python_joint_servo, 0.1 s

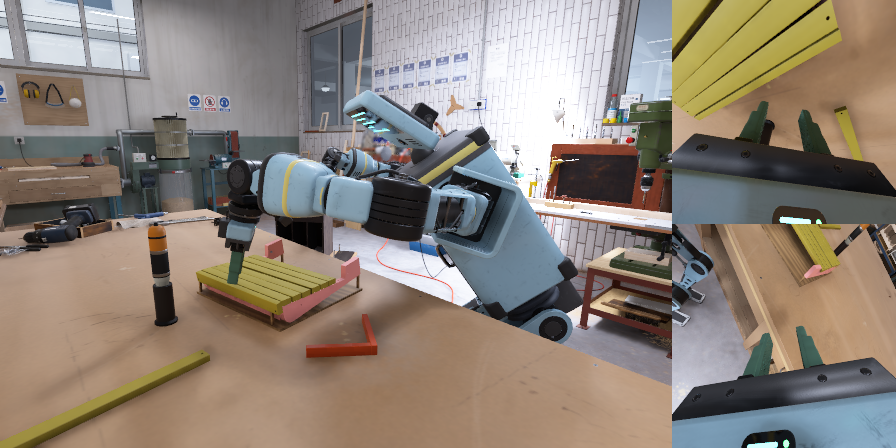R joints 122 77 -71 99 -45 76 -109, 505 -319 947, 12 78 -61, 70 37 61, 34. L joints 144 62 -100 92 -87 84 -139, 590 404 877, 22 -2 -97, -20 98 -6, 44. Torso joints 256. Base. Camera 302 1145 1153, 10 -97 -22, -100 -10 0
right.servo_j([2.124, 1.336, -1.233, 1.735, -0.777, 1.326, -1.901])
right.gripper.move(0.034)
left.servo_j([2.515, 1.084, -1.739, 1.604, -1.517, 1.470, -2.419])
left.gripper.move(0.044)
torso.move(0.256)
base.move(0.000, 0.000, 0.000)

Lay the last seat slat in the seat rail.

right.servo_j([2.123, 1.336, -1.233, 1.735, -0.776, 1.326, -1.902])
left.servo_j([2.504, 1.081, -1.741, 1.510, -1.533, 1.501, -2.355])
